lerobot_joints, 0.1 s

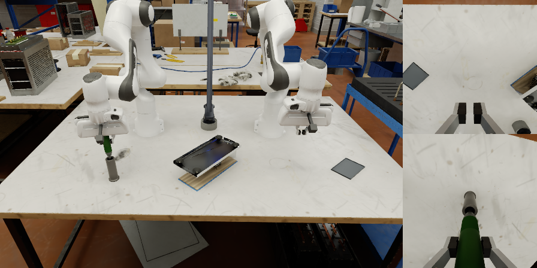R joints -6 -6 -4 147 0 39 -21, 498 -438 202, 0 1 -100, 19 -98 -1, 31. L joints -51 -19 50 144 19 50 -15, 500 368 259, 1 0 -100, 0 -100 0, 10. Camera 1458 -22 805, -86 -1 -51, -2 100 0
{"right_j1.pos": -6.4, "right_j2.pos": -5.5, "right_j3.pos": -3.9, "right_j4.pos": 146.6, "right_j5.pos": -0.2, "right_j6.pos": 38.9, "right_j7.pos": -21.1, "right_grip.pos": 38, "left_j1.pos": -50.8, "left_j2.pos": -19.4, "left_j3.pos": 49.5, "left_j4.pos": 144.0, "left_j5.pos": 19.1, "left_j6.pos": 50.2, "left_j7.pos": -15.2, "left_grip.pos": 12}

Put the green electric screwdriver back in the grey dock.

{"right_j1.pos": -6.4, "right_j2.pos": -4.5, "right_j3.pos": -3.9, "right_j4.pos": 147.1, "right_j5.pos": 0.0, "right_j6.pos": 37.2, "right_j7.pos": -21.2, "right_grip.pos": 26, "left_j1.pos": -50.8, "left_j2.pos": -19.4, "left_j3.pos": 49.5, "left_j4.pos": 144.0, "left_j5.pos": 19.1, "left_j6.pos": 50.2, "left_j7.pos": -15.3, "left_grip.pos": 12}
